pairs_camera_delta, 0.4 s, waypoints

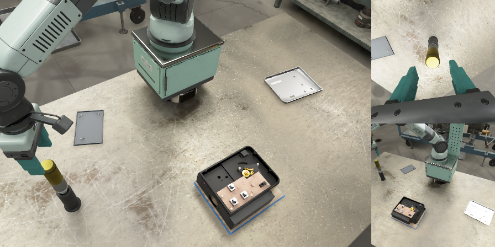R -317 71 604, -8 61 79, 8 79 -60, 60. Camera 829, 8 -60 -80

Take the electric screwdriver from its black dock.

position x=+0 y=+6 z=+7 rotation rx=+0.3 ry=-0.2 rz=+0.0
